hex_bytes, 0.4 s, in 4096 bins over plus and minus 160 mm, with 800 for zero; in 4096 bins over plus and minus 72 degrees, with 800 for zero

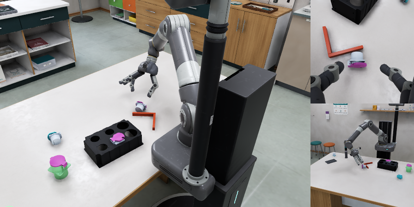R -72 801 1278, -31 81 -50, -91 -11 39, 82, tips 0 -54 176, 30 123 159, 0 52 178, -30 124 157. Base. Camera 915, 1 57 82, 100 -1 0

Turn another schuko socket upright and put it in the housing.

6767AD8EF82B88F7BF76C800800800800800800800800800800800800800800800
